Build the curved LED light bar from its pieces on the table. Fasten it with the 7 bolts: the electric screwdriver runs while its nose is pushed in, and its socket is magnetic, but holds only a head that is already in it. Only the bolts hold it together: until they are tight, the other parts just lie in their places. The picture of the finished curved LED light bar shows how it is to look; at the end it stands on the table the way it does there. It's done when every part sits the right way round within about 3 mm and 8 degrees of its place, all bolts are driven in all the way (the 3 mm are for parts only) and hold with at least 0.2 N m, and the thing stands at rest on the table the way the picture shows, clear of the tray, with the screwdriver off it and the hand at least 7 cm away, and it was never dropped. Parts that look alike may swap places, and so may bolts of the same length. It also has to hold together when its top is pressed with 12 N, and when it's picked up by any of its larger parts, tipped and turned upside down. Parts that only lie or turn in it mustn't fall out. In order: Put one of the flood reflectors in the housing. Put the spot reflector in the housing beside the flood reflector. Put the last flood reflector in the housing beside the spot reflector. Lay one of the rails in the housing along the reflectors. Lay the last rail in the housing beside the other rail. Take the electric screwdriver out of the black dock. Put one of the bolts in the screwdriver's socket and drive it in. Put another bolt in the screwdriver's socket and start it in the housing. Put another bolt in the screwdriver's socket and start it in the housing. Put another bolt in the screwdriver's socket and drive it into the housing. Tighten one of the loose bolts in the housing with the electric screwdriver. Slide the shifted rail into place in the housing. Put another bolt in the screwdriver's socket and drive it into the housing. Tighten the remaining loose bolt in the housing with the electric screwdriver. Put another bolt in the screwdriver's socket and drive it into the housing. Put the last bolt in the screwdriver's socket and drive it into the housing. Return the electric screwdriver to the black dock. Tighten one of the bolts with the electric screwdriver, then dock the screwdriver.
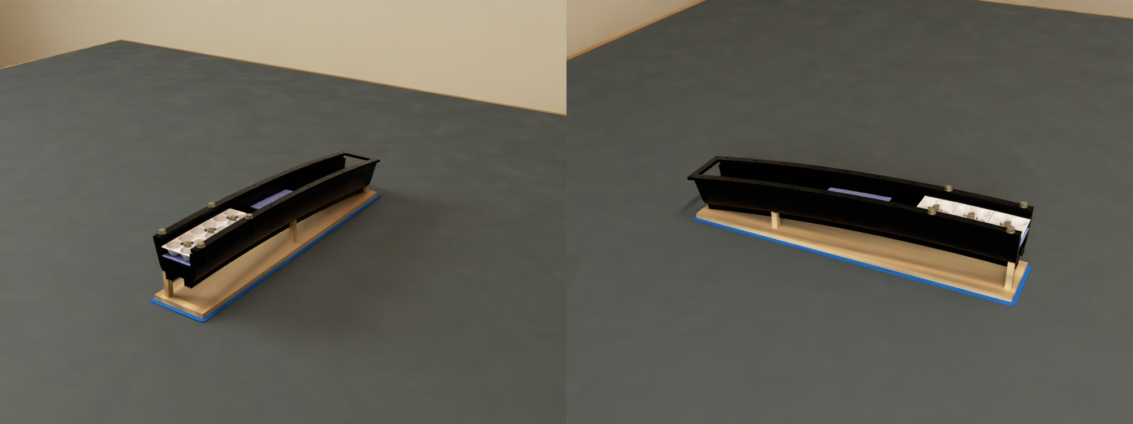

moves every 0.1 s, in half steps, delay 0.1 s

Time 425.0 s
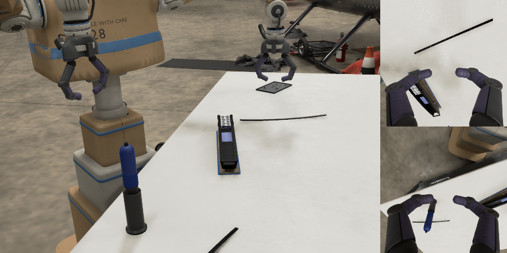C521 R434565495500600500565500576035t500473631i500525631e381483511 L565592598500600500594500467043t500530630i500470631e548501646

hold
hold
hold
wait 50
L497498501500504500500i500501500
L500502504500512500500e503512497
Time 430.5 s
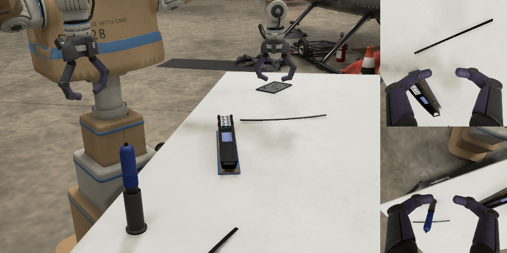C521 R434565496500600500565500576035t500473631i500525631e381483511 L565592598500600500594500467043t500530630i500470631e548501646

L505510509500528500500t500498500
L510520516500548500500t500494499i500506498e505522502
L515528520500564500500t500491497i500513495
L520532524500574500500t500487495i500520491e507532508
L519534526498580499500t500488495i500518492
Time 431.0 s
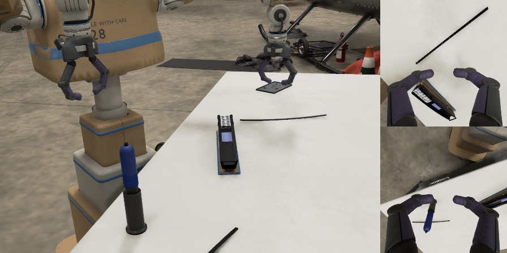C521 R434565496500600500565500576035t500473631i500525631e381483511 L568596601499600500580501439031t500524629i500477629e549504647

L520534524499580497500t500488496i500515493e507534508
L519534522501578498500t500493499i500507499
L516536518500580500500t500506506i500489509e503530499
L512542517498570499500i500488509
L509556515498544499500i500489507e503544497
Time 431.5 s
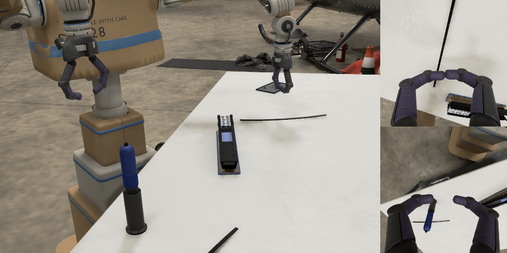C521 R434565496500600500565500576035t500473631i500525631e381483511 L573606606499600501521501402002t500512626i500493624e551512650

L505558509499518497500
L499550506i500498501
L497532503
L497510501
L497500501500500500500
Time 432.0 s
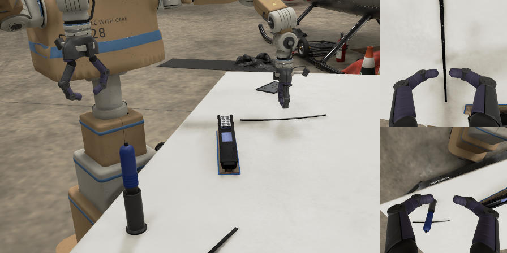C521 R434565495500600500565500576035t500473631i500525631e381483511 L575620608500600500501500400019t500518630i500483631e551520649

hold
hold
hold
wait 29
L498506499
L498520499
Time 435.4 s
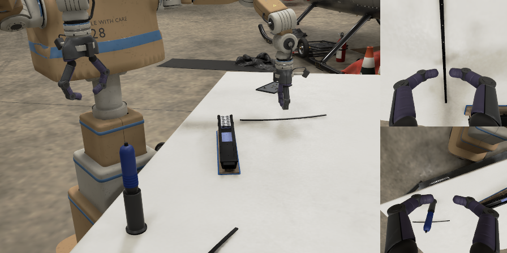C521 R434565496500600500565500576035t500473631i500525631e381482511 L575620608500600500501500400019t500518630i500482631e551520649

L498532499
L500536500
L500532500
L498524499
L497514501
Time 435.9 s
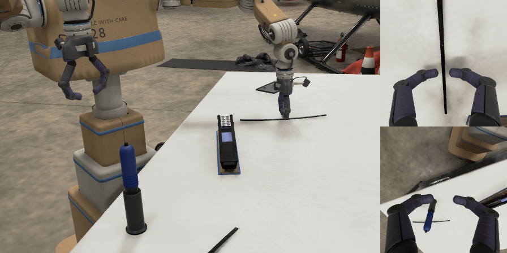C521 R434565496500600500565500576035t500473631i500525631e381482511 L575629608500600501501501400019t500518630i500482631e551525645

L497504501
hold
hold
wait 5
L497500503
L497504503
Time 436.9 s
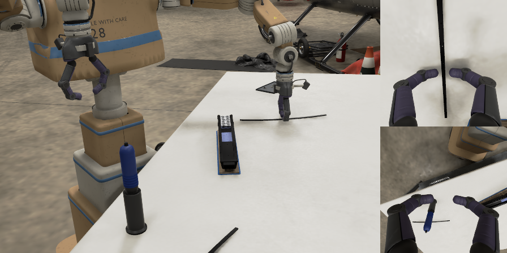C521 R434565496500600500565500576035t500473631i500525631e381482511 L575631608500600500501500400019t500518630i500482631e551527645

L497506501
L497504501498500499500
L497504501
hold
L497502501
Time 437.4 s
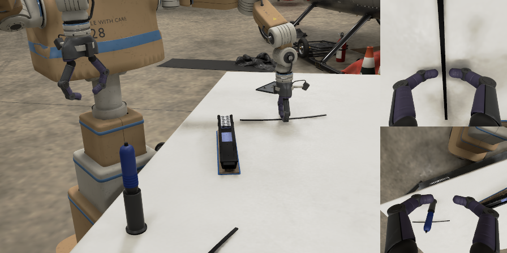C521 R433565495500600500565500576035t500473631i500525631e381482511 L575632608500600500501500400019t500518629i500482630e551527645

hold
Li500500502
Lt500501502
hold
Le499514497
Li500500502
hold
Lt500499501i500502501
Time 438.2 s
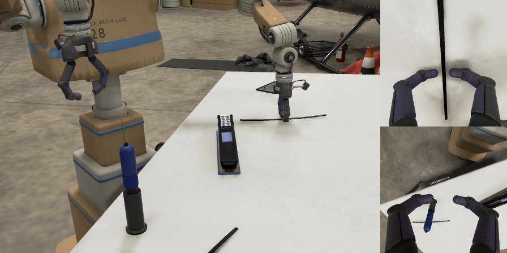C521 R433565495500600500565500576035t500473631i500525631e381483511 L575631608500600500501500400019t500518630i500482630e551528646

Lt500499500i500502500
L497502501t500497499i500505498
Lt500496498i500506497
Li500505498
L497500503i500503499
Lt500498500i500502500
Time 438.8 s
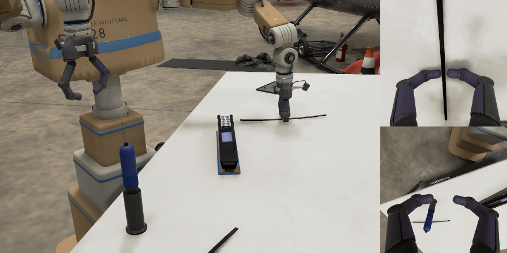C521 R434565495500600500565500576035t500473631i500525631e381483511 L576632608500600500501500400008t500514628i500489628e551528645

Li500502500
L497500501t500498500i500502500
L497502501t500498501i500502500
Lt500498501i500502500
hold
Lt500498501i500502500
hold
Li500503500
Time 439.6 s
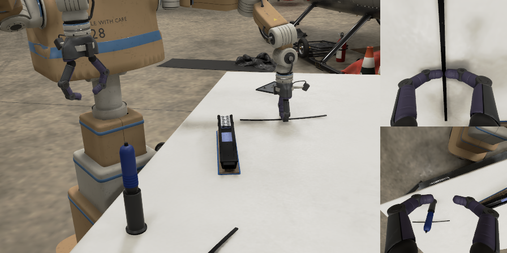C521 R433565495500600500565500576035t500473631i500525631e381483511 L576632608500600500501500400003t500510628i500491628e551529645

hold
hold
Lt500498500
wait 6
Le497526503
hold
hold
hold
hold
hold
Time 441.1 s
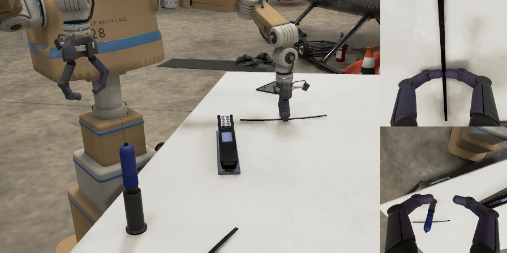C521 R433565495500600500565500576035t500473631i500525631e381483511 L576632608500600500501500400002t500510628i500491628e550531647

L498500504
L498496504
L497492503i500502500
L497488503t500498500i500503499
L496488500
hold
Lt500498499
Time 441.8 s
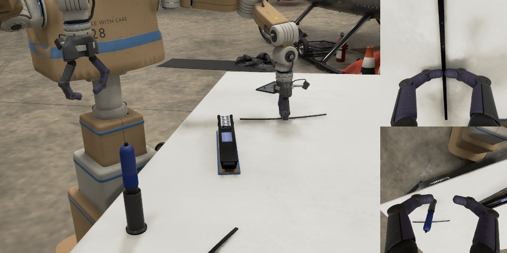C521 R434565496500600500565500576035t500473631i500525631e381483511 L575631608500600500501500400002t500510629i500491629e551530647

hold
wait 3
L497496501
L497488501
L500476500i500503499
L500466500
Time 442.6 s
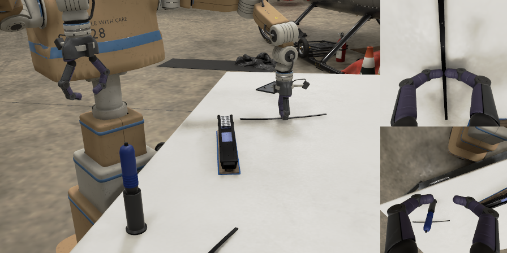C521 R434565496500600500565500576035t500473631i500525631e381483511 L575630608500600500501500400002t500510629i500491629e551530648

L497464501
L496472500
hold
L497494501
hold
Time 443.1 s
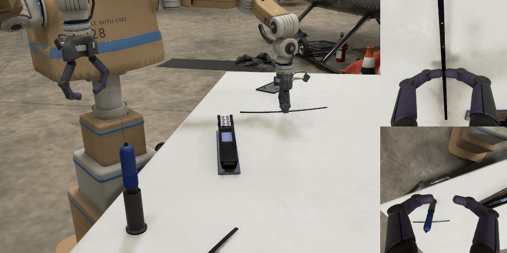C521 R434565496500600500565500576035t500473631i500525631e381483511 L576624608500600500501500400002t500510629i500491630e551527649

Lt500498500
hold
hold
Lt500498499
hold
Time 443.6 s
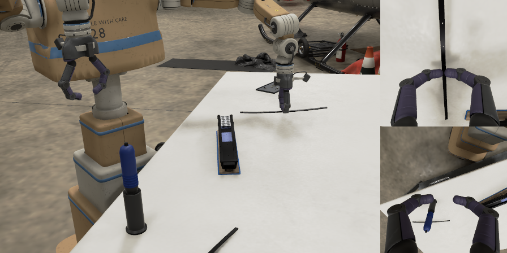C521 R434565496500600500565500576035t500473631i500525631e381483511 L576624608500600500501500400002t500510630i500491630e551527649

hold
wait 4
Li500503499
hold
hold
hold
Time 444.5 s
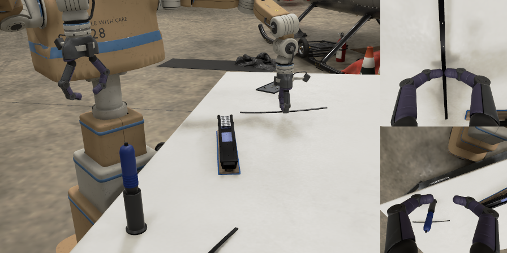C521 R434565496500600500565500576035t500473631i500525631e381483511 L576624608500600500501500400002t500510630i500491630e551527649

hold
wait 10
Lt500498498
hold
L497488501
L497478501
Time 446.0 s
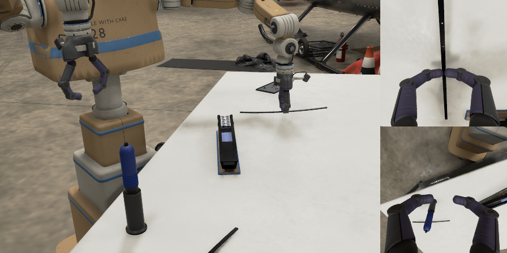C521 R434565496500600500565500576035t500473631i500525631e381483511 L576624608500600500501500400002t500510630i500491630e551527649

L496458500
L496440500
L494426499
L493422497e499456502
L485424489e499450493
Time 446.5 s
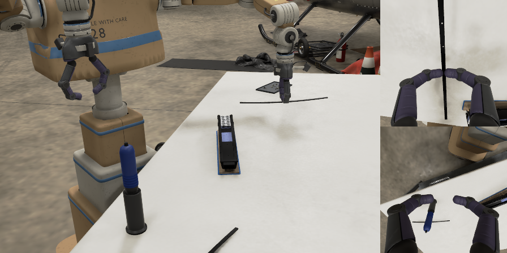C521 R434565496500600500565500576035t500473631i500525631e381483511 L575613608500600499501499400002t500510630i500491630e552522652

L475428482e496448485
L462436472
L452452470t500498499e494462475
L446462464
L443466461e493470466
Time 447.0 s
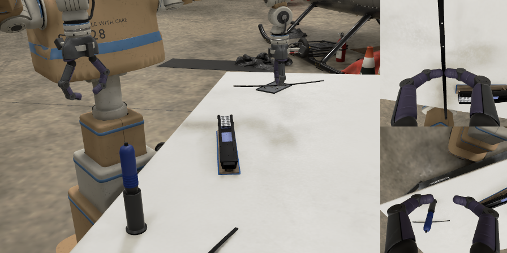C521 R434565496500600500565500576035t500473631i500525631e381483511 L569597602500600499501499400002t500510629i500491630e551510651

L442468458
L442468458e489468457
L444472459
L445470457
L443468457e481470454
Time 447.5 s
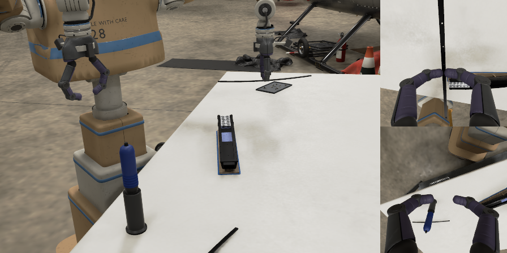C521 R434565495500600500565500576035t500473631i500525631e381483511 L555589592501600500501500400002t500510630i500491630e548502643

L441466456
L442466458e477468454
L440466458
L441468460e472468455
L443466461
